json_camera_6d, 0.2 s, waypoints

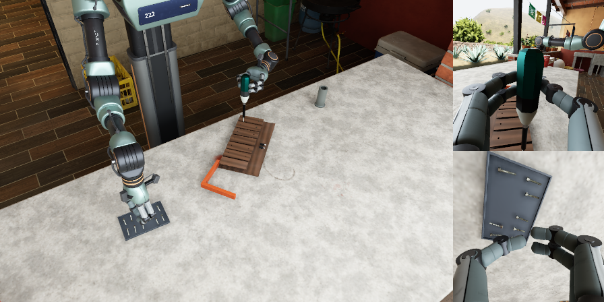R -266 206 1075, -1 81 59, 74 41 -54, 6, tips 0 -12 130, 12 11 131, -12 11 131. L 74 -249 1331, -45 57 -68, -89 -33 31, 27, tips 0 23 145, 12 -21 146, -12 -21 146. Base. Camera 964, 0 -71 -70
{"right": {"position": [-0.266, 0.206, 1.075], "rotation": [0.677, -0.428, 0.599, 0.736, 0.408, -0.539], "gripper": 0.006, "thumb": [0.000, -0.012, 0.130], "index": [0.012, 0.011, 0.131], "middle": [-0.012, 0.011, 0.131]}, "left": {"position": [0.074, -0.249, 1.331], "rotation": [0.043, -0.751, -0.659, -0.891, -0.327, 0.314], "gripper": 0.027, "thumb": [0.000, 0.023, 0.145], "index": [0.012, -0.021, 0.146], "middle": [-0.012, -0.021, 0.146]}, "base": [0.000, 0.000, 0.000]}

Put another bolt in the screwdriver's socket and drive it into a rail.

{"right": {"position": [-0.270, 0.216, 1.081], "rotation": [0.666, -0.423, 0.615, 0.746, 0.407, -0.527], "gripper": 0.006, "thumb": [0.000, -0.012, 0.129], "index": [0.012, 0.011, 0.130], "middle": [-0.012, 0.011, 0.131]}, "left": {"position": [0.074, -0.250, 1.331], "rotation": [0.044, -0.751, -0.659, -0.891, -0.328, 0.315], "gripper": 0.012, "thumb": [0.000, -0.004, 0.133], "index": [0.012, 0.000, 0.138], "middle": [-0.012, -0.001, 0.139]}, "base": [0.000, 0.000, 0.000]}
